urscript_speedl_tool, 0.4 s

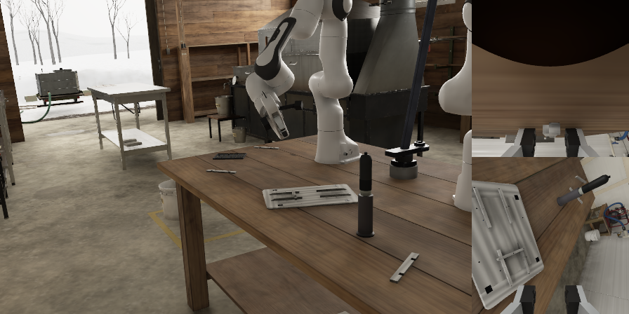R 146 297 1541, 31 58 -76, -28 -70 -65, 28. L 707 507 877, -50 82 -28, 48 0 -88, 28. Camera 523, -2 24 97, 100 6 0

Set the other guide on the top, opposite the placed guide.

speedl(in_tool([0.000, 0.000, 0.000, 0.00, 0.00, 0.00]), a=5) # right
rq_move(166) # right
speedl(in_tool([0.000, 0.000, 0.000, 0.00, -0.01, 0.00]), a=5) # left
rq_move(255) # left
